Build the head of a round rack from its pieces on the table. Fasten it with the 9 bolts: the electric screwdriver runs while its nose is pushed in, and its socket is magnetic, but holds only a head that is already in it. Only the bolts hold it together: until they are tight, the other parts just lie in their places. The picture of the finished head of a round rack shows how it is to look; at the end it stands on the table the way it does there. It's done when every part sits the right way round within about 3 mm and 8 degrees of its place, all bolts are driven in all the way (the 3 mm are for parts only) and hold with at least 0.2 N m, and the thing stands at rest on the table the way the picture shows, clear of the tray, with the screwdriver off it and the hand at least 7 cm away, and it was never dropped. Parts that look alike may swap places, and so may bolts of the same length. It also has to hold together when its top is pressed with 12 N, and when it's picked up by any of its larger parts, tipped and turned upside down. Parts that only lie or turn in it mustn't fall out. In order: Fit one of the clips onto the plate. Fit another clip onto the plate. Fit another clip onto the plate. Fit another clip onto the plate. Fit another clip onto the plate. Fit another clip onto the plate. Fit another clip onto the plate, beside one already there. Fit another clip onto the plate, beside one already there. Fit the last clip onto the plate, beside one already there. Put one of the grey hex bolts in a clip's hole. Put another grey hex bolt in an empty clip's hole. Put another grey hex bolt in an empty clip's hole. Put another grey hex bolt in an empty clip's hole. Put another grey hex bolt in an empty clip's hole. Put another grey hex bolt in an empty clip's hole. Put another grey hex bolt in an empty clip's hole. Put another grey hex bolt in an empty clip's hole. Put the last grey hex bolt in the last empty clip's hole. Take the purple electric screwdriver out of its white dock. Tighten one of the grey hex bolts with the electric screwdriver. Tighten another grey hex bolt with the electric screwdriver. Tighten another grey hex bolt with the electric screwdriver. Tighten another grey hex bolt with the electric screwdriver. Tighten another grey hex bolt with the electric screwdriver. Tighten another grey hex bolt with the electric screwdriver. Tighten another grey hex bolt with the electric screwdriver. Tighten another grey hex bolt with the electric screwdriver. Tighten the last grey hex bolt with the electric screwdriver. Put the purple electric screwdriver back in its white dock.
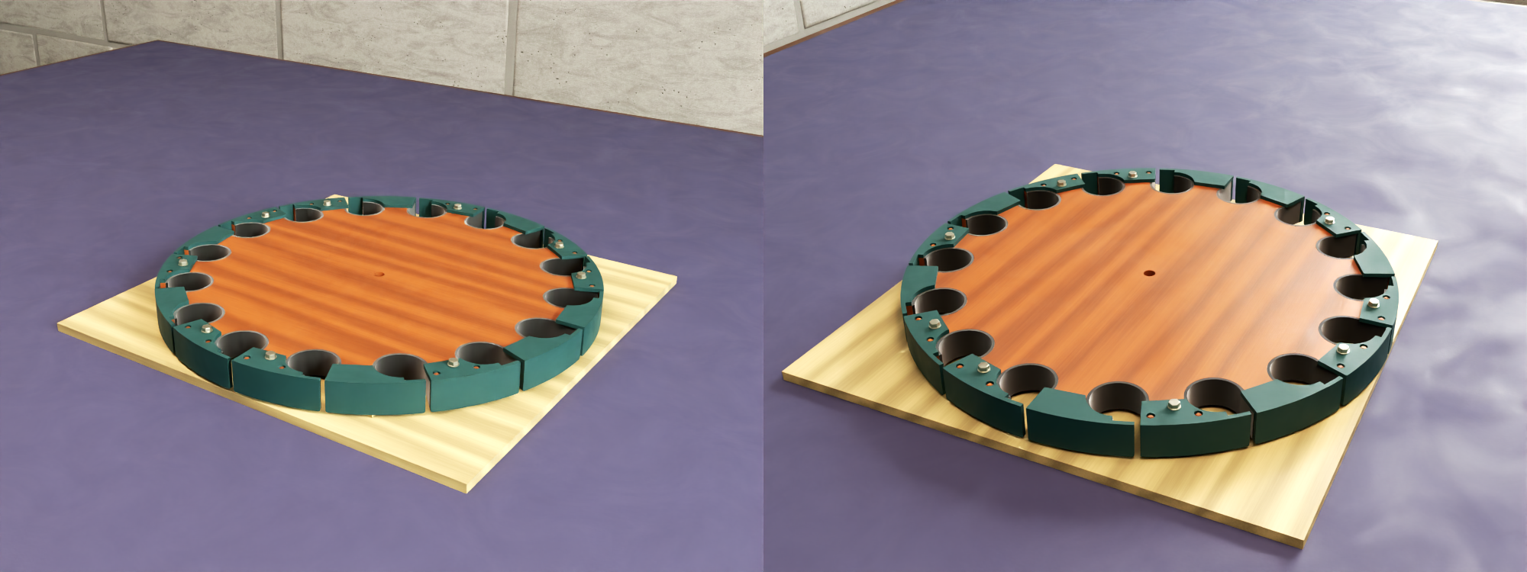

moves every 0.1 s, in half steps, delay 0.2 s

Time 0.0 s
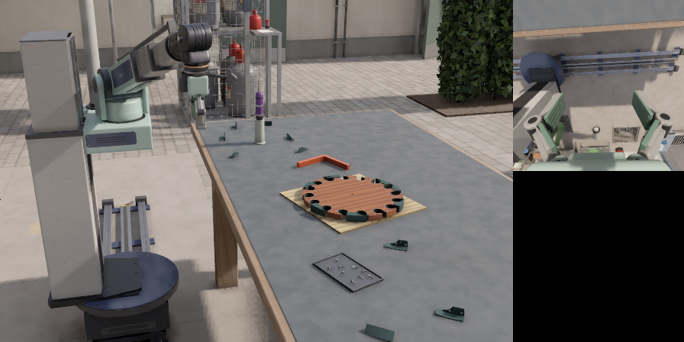C521 R459609617500600500520500402096e447560635

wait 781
R500498500
R500492500
R500480500
R500464500
R500448500e500446500
R500434500e500432500
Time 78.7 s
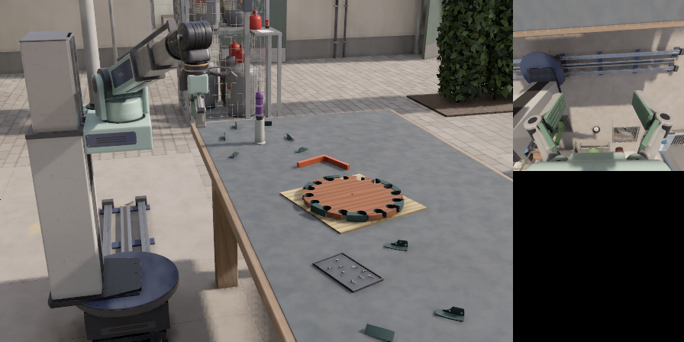C521 R459606616500600500520500402096e447558635

R500424500e500420500
R500418500e498412501
R500412500e499406503
R500410500e499402503
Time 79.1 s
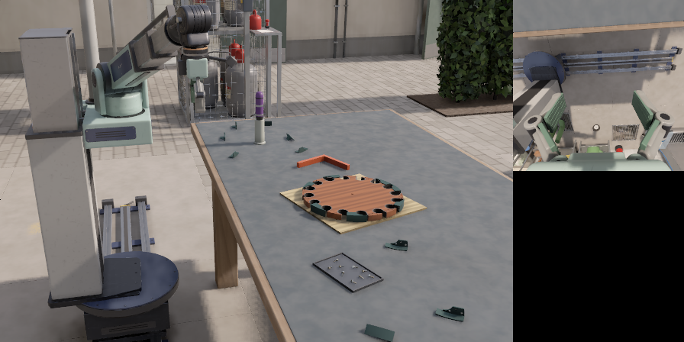C521 R459594616500600500520500402096e447547635

R500412500e499404503
R500418500e499408503
R500426500e499414503
R500436500e499424503
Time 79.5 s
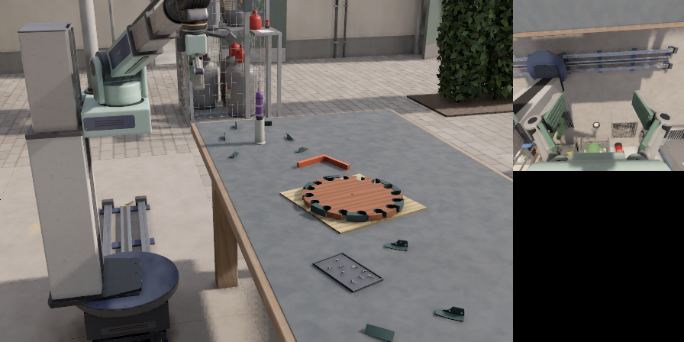C521 R459579617500600500520500402096e447532635

R500448500e497436504
R500464500e497450504
Re499468503
Re499482503
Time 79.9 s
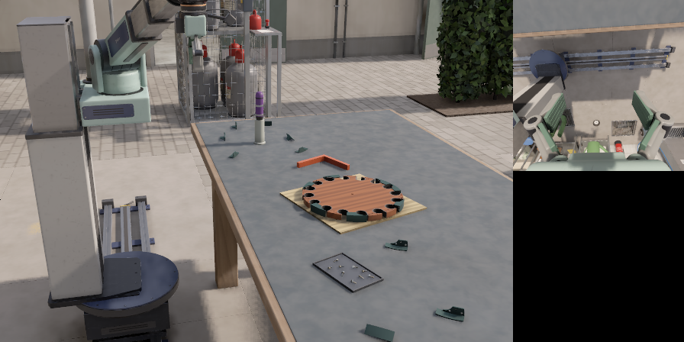C521 R459570617500600500520500402096e447523635

hold
hold
hold
R502498499
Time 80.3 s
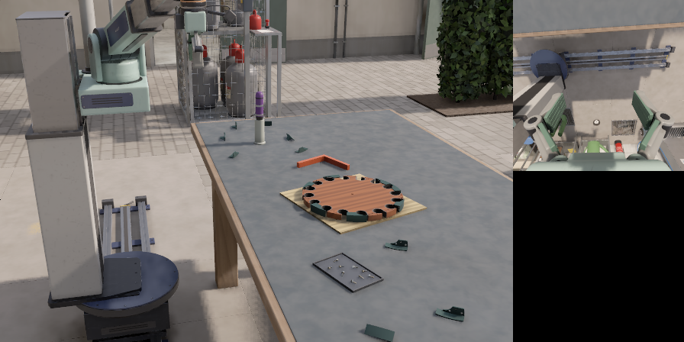C521 R459569617500600500520500402096e447521635

hold
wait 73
R505498502500500500476
R521494505
R544488510
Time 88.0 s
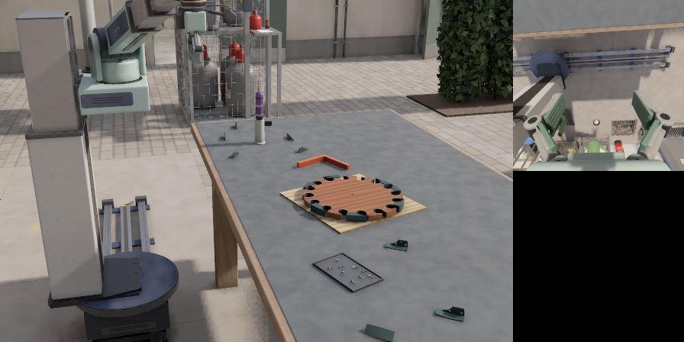C521 R459569617500600500520500402096e447521635

R570478516
R588472520
R598468521
R593470520
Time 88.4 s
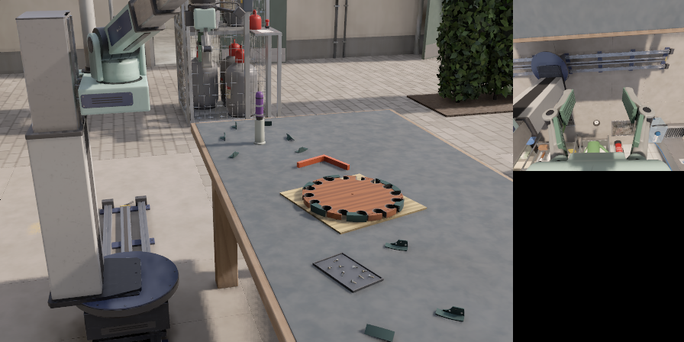C521 R468566619499600500520500402072e455518637

R577474515
R554482511
R531490506
R514496504
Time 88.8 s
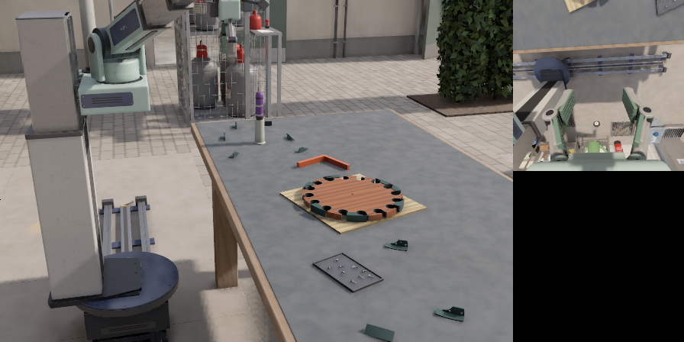C521 R482562621499600500519500402072e468514638

hold
hold
hold
hold
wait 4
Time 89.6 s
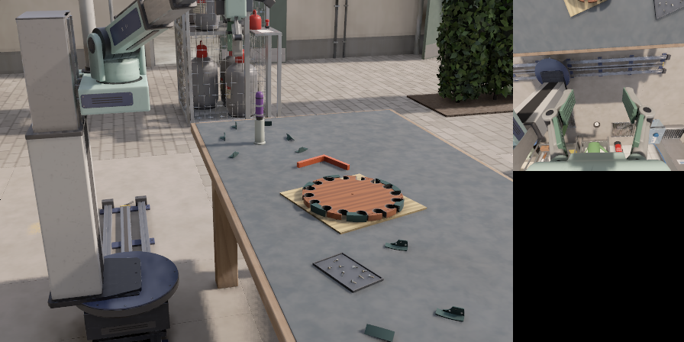C521 R484561622500600500520500402072e469514638

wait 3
B500494500
B500480500
B501464500
B501453500
B501452501
B501461501
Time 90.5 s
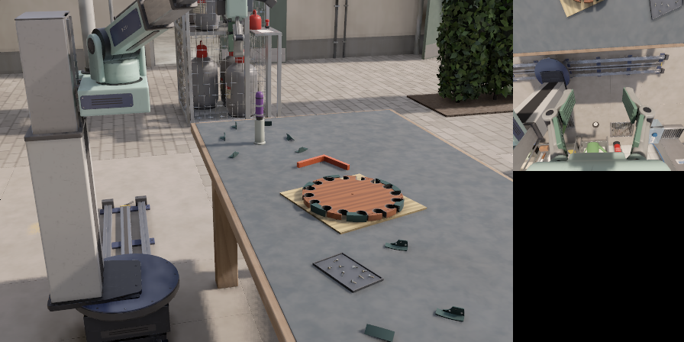C521 R486561612500600500520500402072e472514626

B500478500
hold
hold
hold
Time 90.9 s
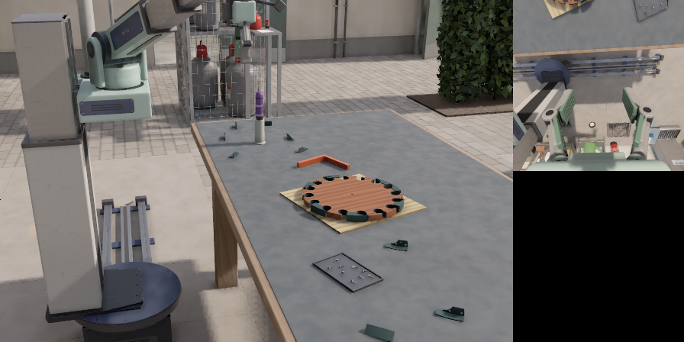C521 R489561598500600500520500402072e474514615

hold
hold
hold
hold
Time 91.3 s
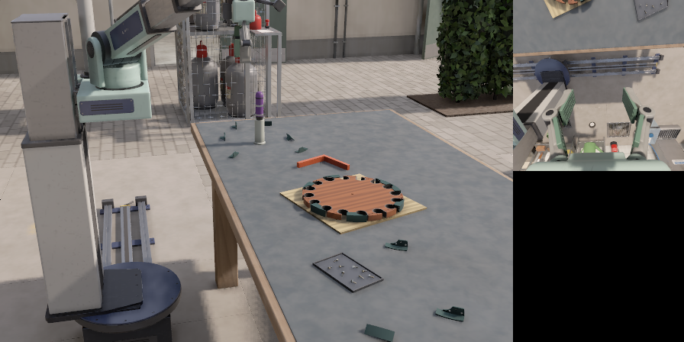C521 R489561599500600500520500402072e474514616

hold
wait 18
R500502504
R501512522
R501522547
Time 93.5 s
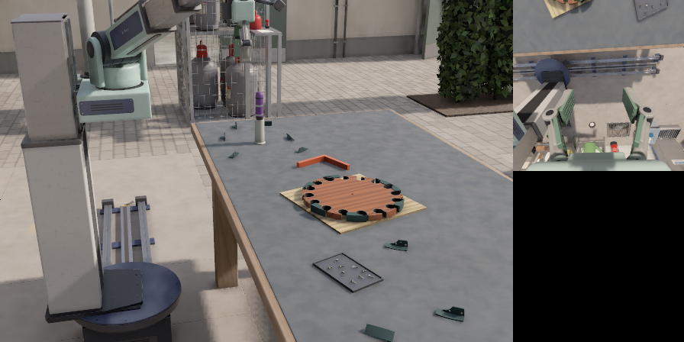C521 R489561599500600500520500402072e474514616

R504532578
R506538599499500498500
R508540614
R510538622500500496500
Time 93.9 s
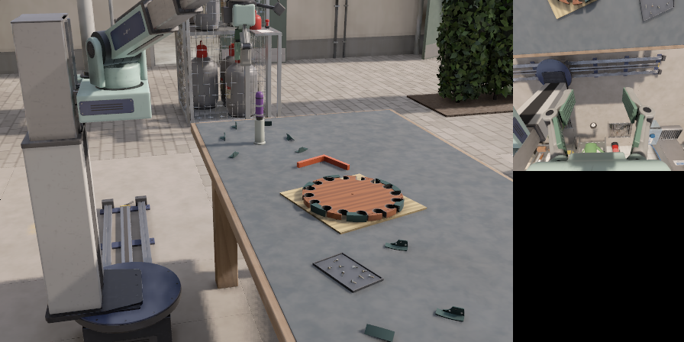C521 R489566610500600500520500402072e474518626

R516534626502500495500
R522530627
R527528624503502496500
R530524625503502496500
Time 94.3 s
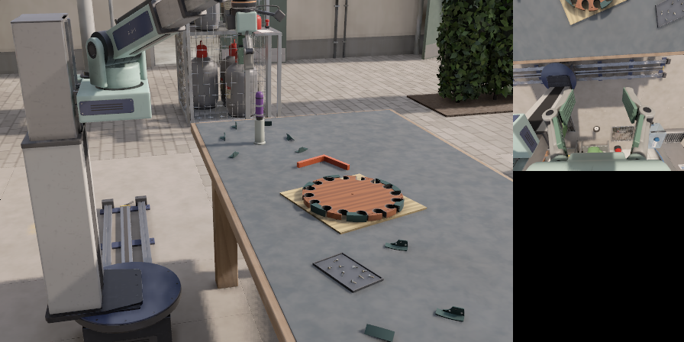C521 R492572630502600500520499402072e473524645

R532520629502502495500
R534516632502500495500
R533514635502500495500
R534516637502500495500
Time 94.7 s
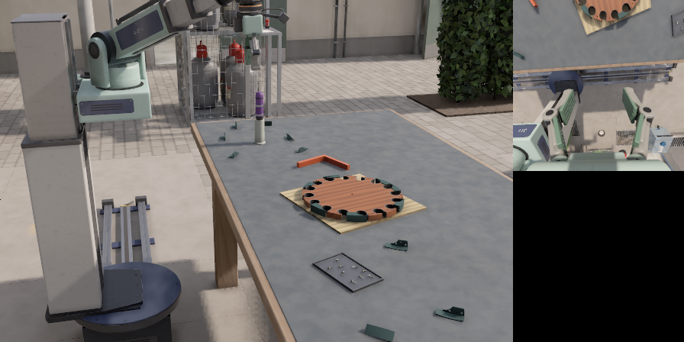C521 R497575651504600500519499402072e475528663

R535518634
R535520634503502496500
R533522630
R530522630503500496500
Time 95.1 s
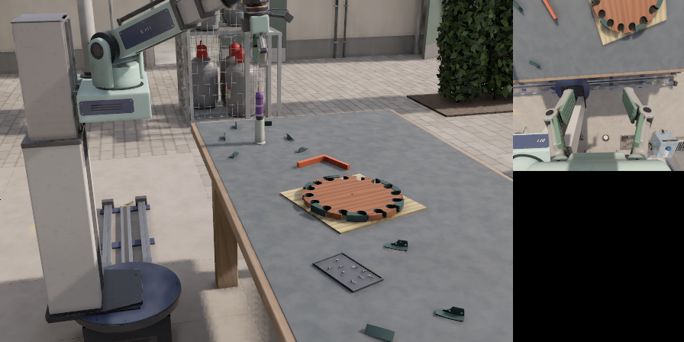C521 R503578673507600500518499402072e478530682

R529518628
R529514628500500496500
R528512630501502497500
R527514631503502496500
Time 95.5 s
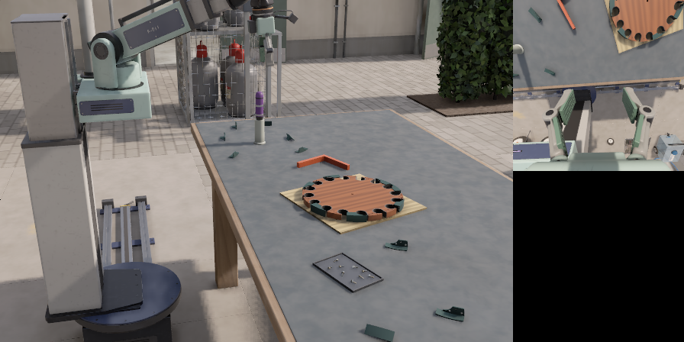C521 R508581694508600500518499402072e481533700

R522516636
R519520638
R518520636
R516520633
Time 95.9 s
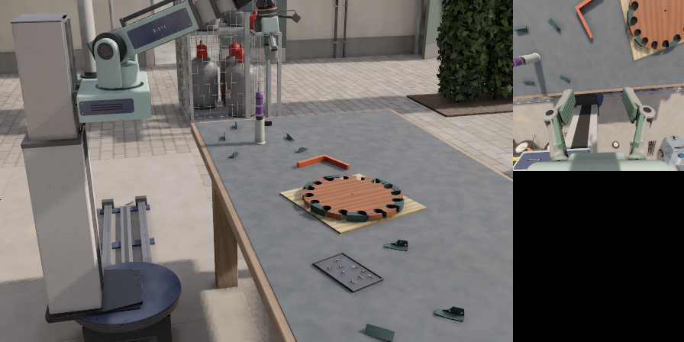C521 R512584716510600501517499401072e483536718

R514522634502502499500
R509524637
R503526638
R497526636502500499500
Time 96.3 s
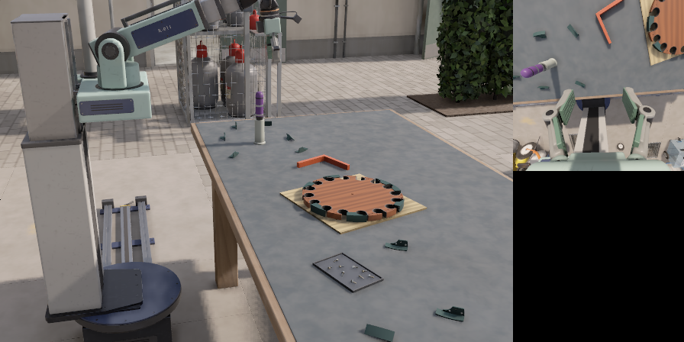C521 R514587738510599500516499401072e485539736

R489528638501500497500
R483530639
R478532638503502496500
R477534633503502496500
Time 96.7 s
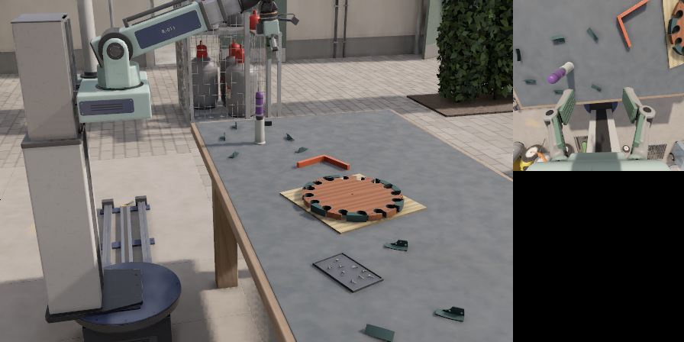C521 R513592761511599500516498401072e484543755

R471536630503502496500
R467538627502502495500
R463542623503502494500
R461546620504502491500
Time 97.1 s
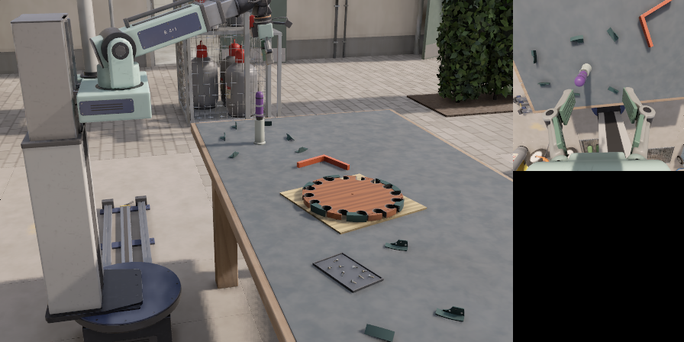C521 R509598783513599500515498401072e479547773

R454552616503500489500
R448554613504500486500
R443558609503500485500
R441562605504502482500
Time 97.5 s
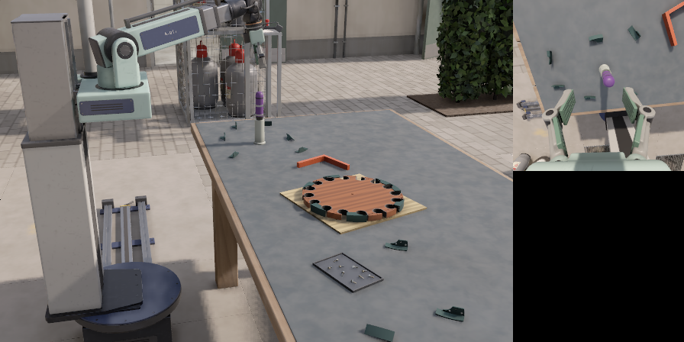C521 R502606803519598501514499401072e470555788

R443570600505502479500
R445576594505502477500
R445580587505500472500
R447584582506500469500
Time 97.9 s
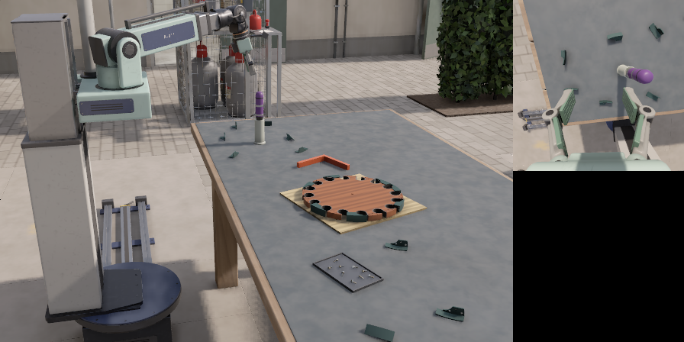C521 R493617819530595502513499401072e457565801

R447590575506500465500
R449596569507502462500
R451602561507502462500
R456608554507500462500
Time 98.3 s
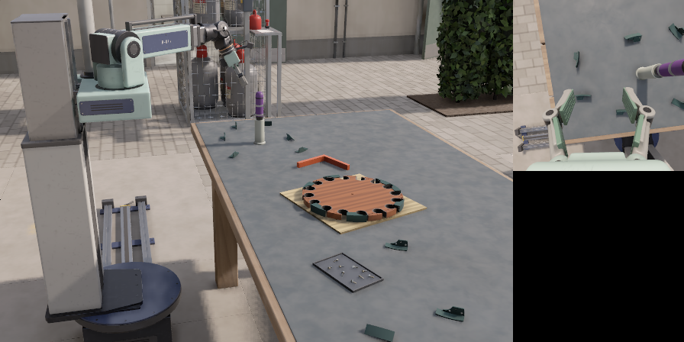C521 R484632832548588504511499401072e442581810

R467616543507500467500
R477622533506500474500
R486622524505500484500
R490616515501498490500
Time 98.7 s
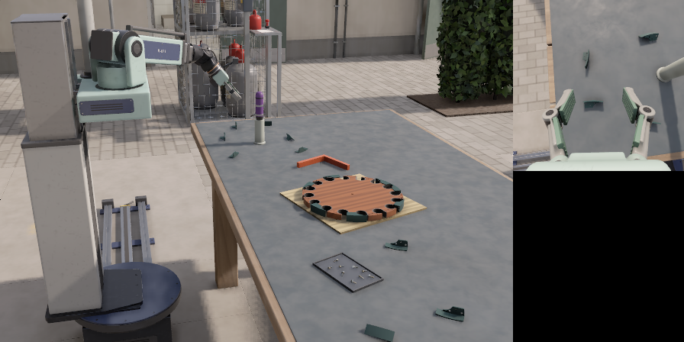C521 R478650840565576507511500401072e429601815

R493596504
R495572496
R497542495501500502500
hold
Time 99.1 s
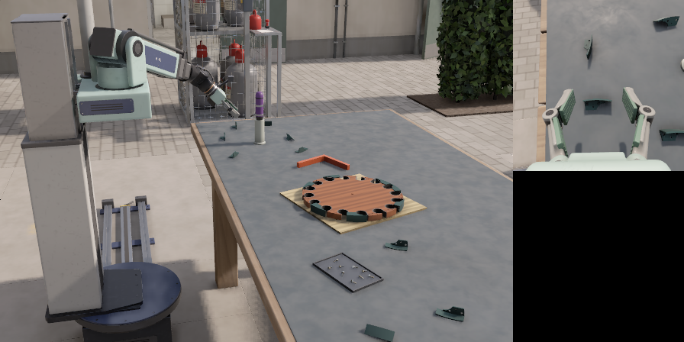C521 R477667842569572508511500401072e427617817

hold
hold
hold
hold
hold
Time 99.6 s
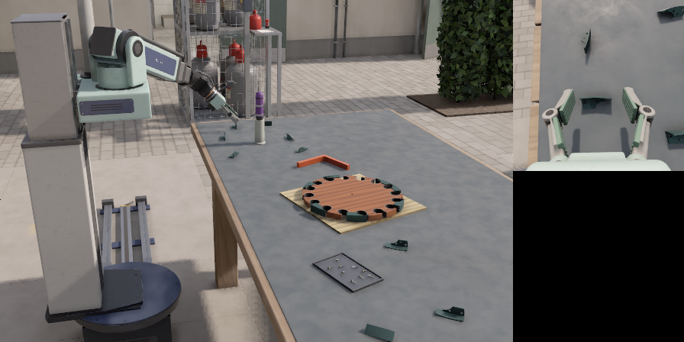C521 R477670841568573508511500401072e427618817

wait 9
R501506502
R498520505
R498532508
R498538508
R498532505
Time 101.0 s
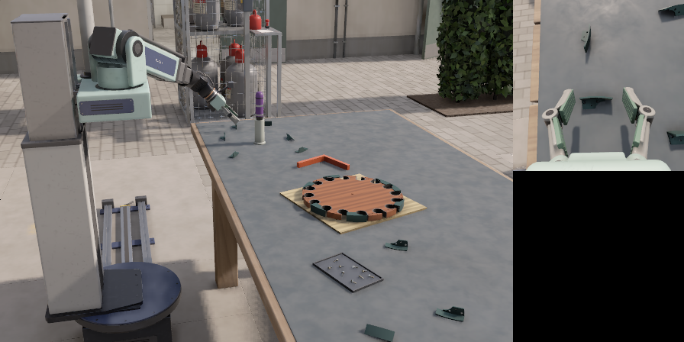C521 R477672842568573508511500401072e427621817

R499524503
R500514500500500500481
hold
hold
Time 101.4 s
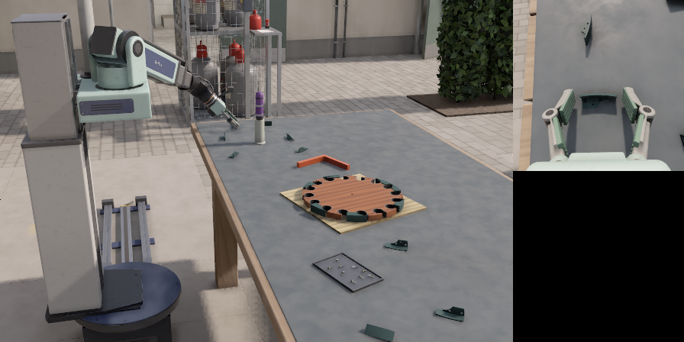C521 R477677843568573508511500401072e427624818

hold
hold
hold
R500500500500500500496
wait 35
R502494499
R505476497
R519460494501500502500
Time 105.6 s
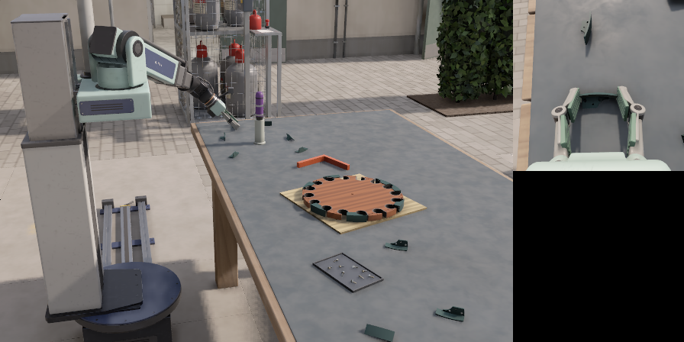C521 R477677843568573508511500401056e427625818

R549448489506502506500
R579446482512506514500
R603450475520510519500
R613458470522512524500
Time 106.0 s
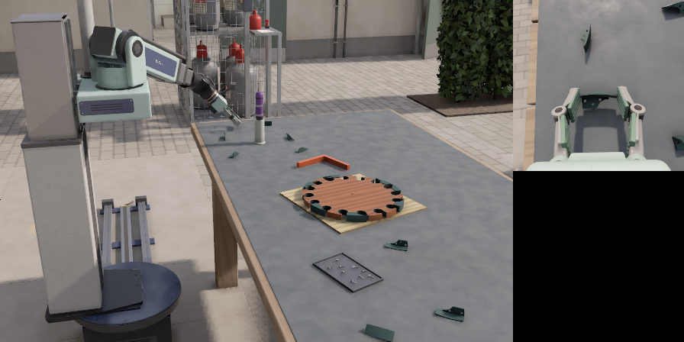C521 R481670841567574509511502401056e433618816

R620466469524512528500
R622474465524514528500
R623480462524514528500
R623484458523514529500
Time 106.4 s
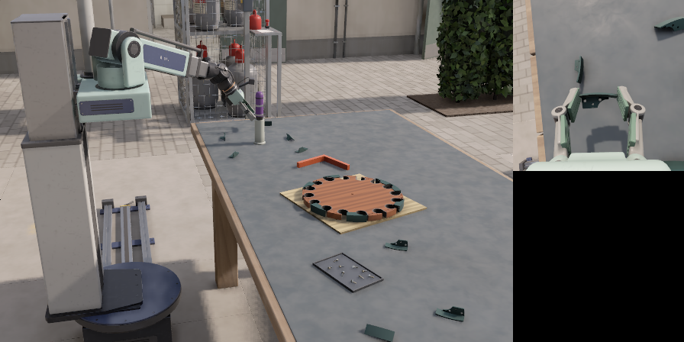C521 R499664837556582514503515401056e455609810

R623484451521514530500
R622486444520514528500
R620488436520514528500
R617488431518516529500
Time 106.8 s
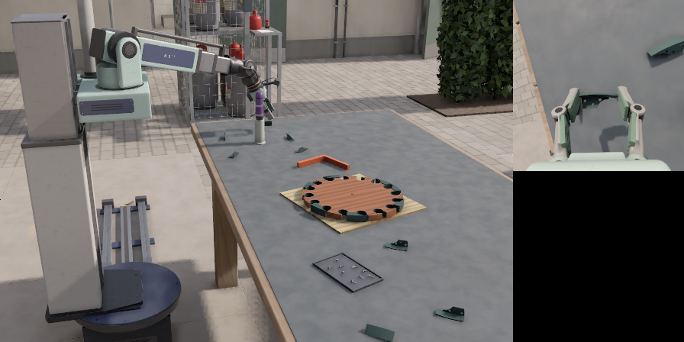C521 R520661829543588521491528404056e479605801

R613488427516516530500
R606490423516516530500
R601488417517514532500
R600490411517516532500
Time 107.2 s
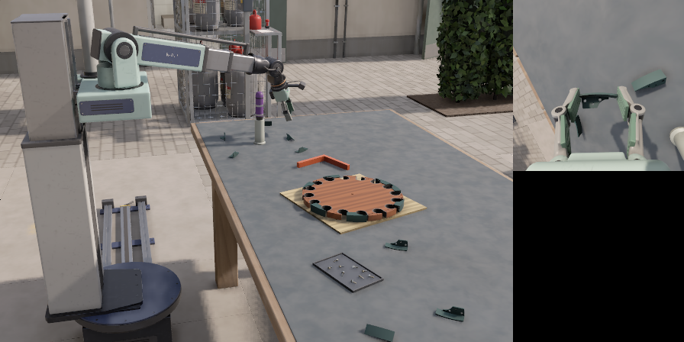C521 R539659818530591528478535409056e503602790

R595494402516516533500
R588498399513516532500
R577500396513514532500
R568500394513514532500
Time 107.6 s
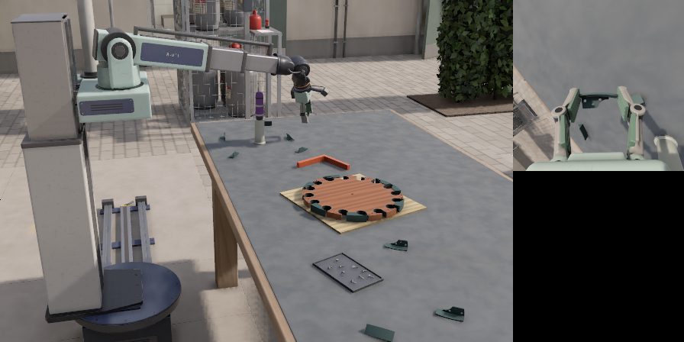C521 R555657803516593535463538415056e525601774

R559500388512516534500
R554502382512516534500
R547504374510516535500
R541506370510514535500
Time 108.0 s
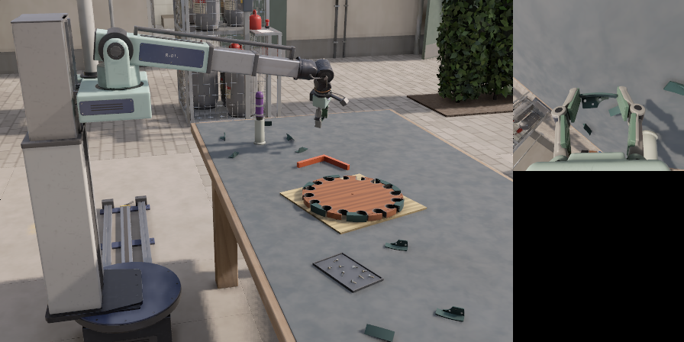C521 R566657786502591541449536422056e543602756

R534506367510514535500
R529508366509514536500
R522510365509514536500
R515514366507514537500
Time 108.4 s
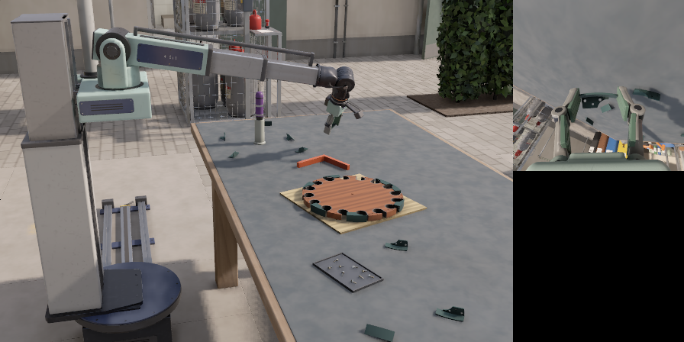C521 R573658764487587547436529429056e557605734

R512516368507514537500
R508520370505514538500
R504524370505512538500
R501530376504512537500
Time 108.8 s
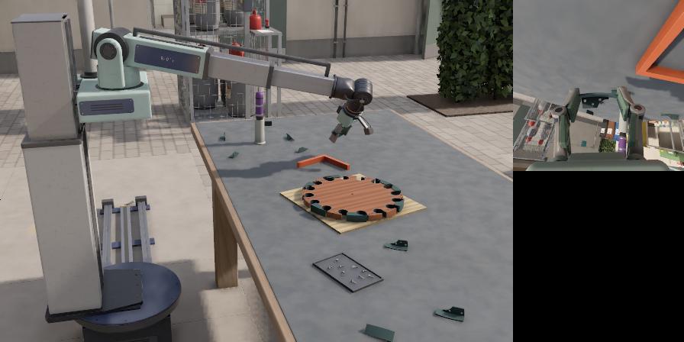C521 R576661742474581552425517436056e567611711

R498540389503508530500
R499546411501506522500
R500550443
R500542470
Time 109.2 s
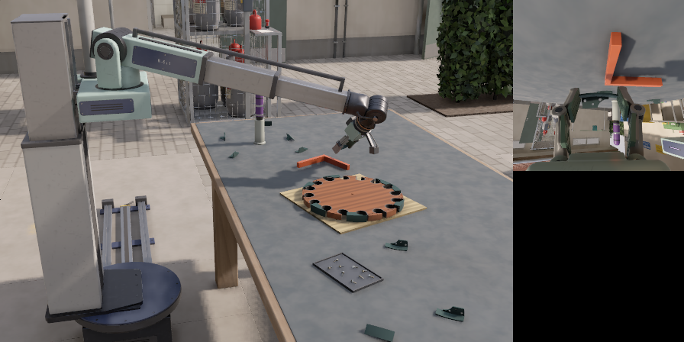C521 R576666722462573556419504441056e574620693

R500526488
R500512496
hold
R500502500
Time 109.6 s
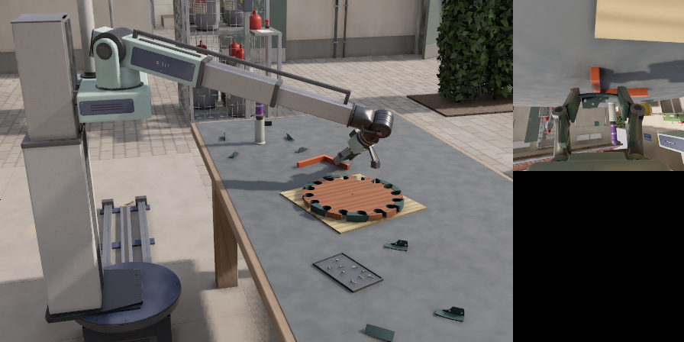C521 R576672717460572557419500442056e575626689

hold
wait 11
R500502500501500502500
R502508499
R502510499
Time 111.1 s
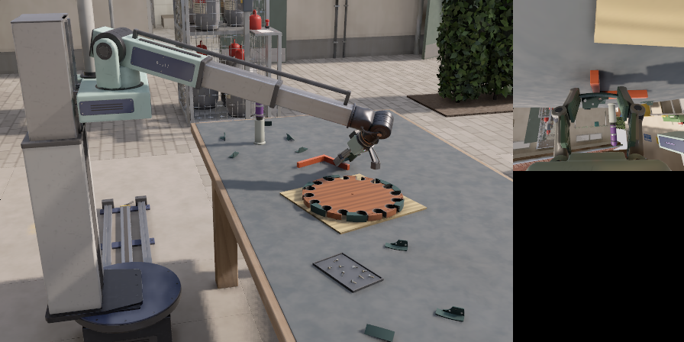C521 R576673717460572557419500442056e575626689

R502510499
R500506500
R500504500500500500516
hold
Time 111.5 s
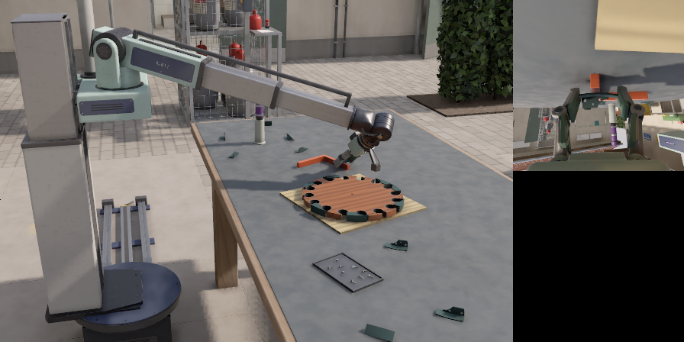C521 R577674717459571557419500442056e575627689

hold
hold
hold
hold
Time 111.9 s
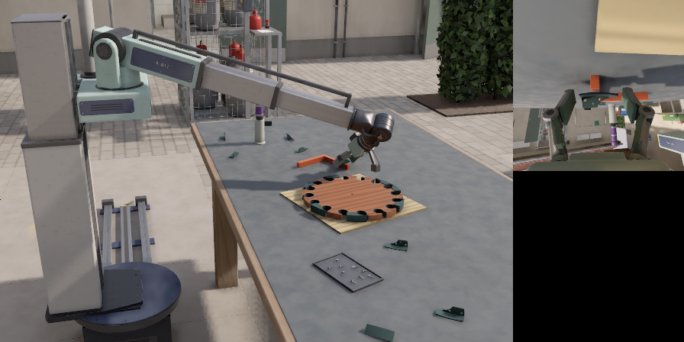C521 R577674717459571557419500442072e575628689

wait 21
R500500500494500497500
R498498501488500491500
R496496502481500486500
R496496502474500482500
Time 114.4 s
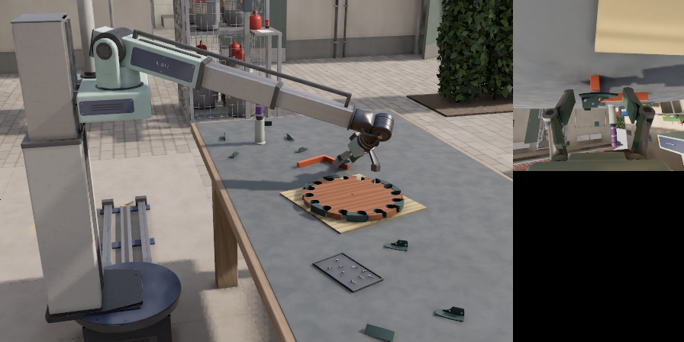C521 R577674717460574555419500442072e575627690

R498496501470500478500
R499494503467500477500
R500494504466500475500
R498496505466500475500
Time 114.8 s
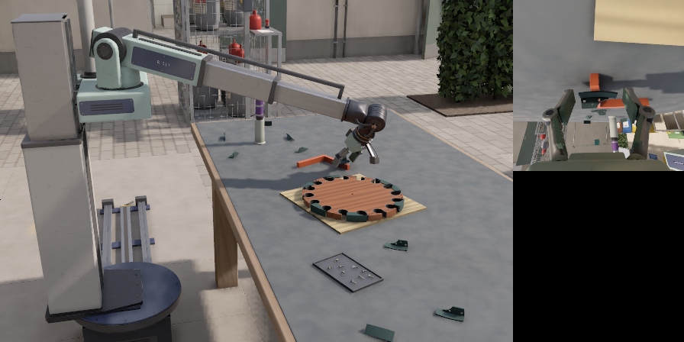C521 R576674717469585543419500442072e569620697

R497498504465500474500
R497496504465500474500
R497496504465500474500
R497496504466500475500
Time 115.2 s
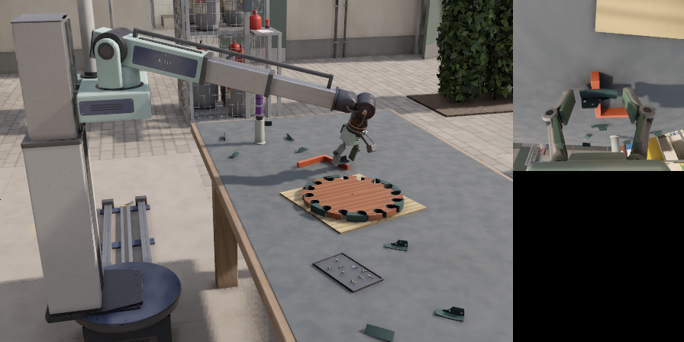C521 R576673718482595525419500442072e561614707

R497498504466500475500
R496498505463500475500
R496498505463500475500
R497500506465500474500
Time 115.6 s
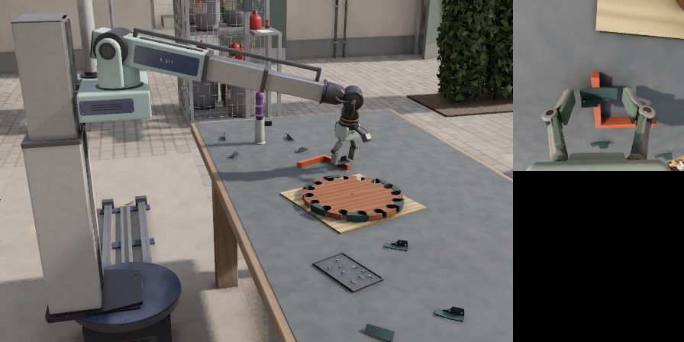C521 R575673718496600505419500442072e553611717

R497500504466500475500
R497500504466500475500
R497498504465500474500
R497498504465500474500
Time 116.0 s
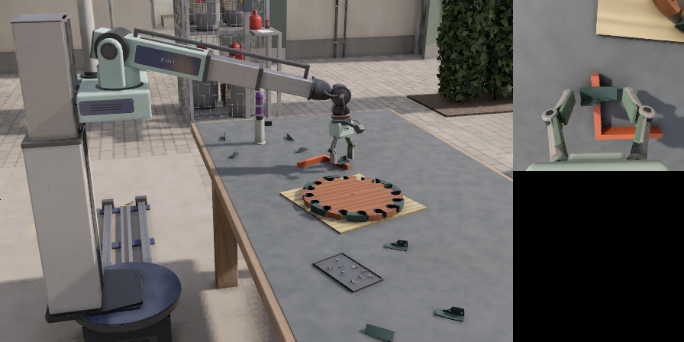C521 R575673719510598485419500442072e544612727

R497500504465500474500
R497500504466500475500
R497500504466500475500
R496500505466500475500
